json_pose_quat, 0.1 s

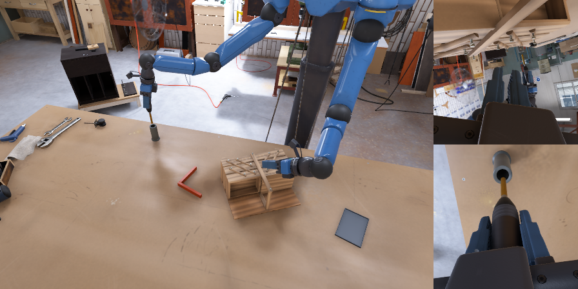R 638 -584 234, 11 -15 -98, 82 57 0, 36. L 632 90 191, -4 -88 -47, 88 -25 40, 10. Base. Camera 1336 359 948, -60 -44 -67, -58 81 -1
{"right": {"position": [0.638, -0.584, 0.234], "rotation": [0.085, 0.460, 0.883, -0.043], "gripper": 0.036}, "left": {"position": [0.632, 0.090, 0.191], "rotation": [0.433, 0.740, 0.433, -0.279], "gripper": 0.010}, "base": [0.000, 0.000, 0.000]}

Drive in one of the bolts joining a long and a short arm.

{"right": {"position": [0.638, -0.583, 0.243], "gripper": 0.000}, "left": {"position": [0.632, 0.091, 0.191]}}
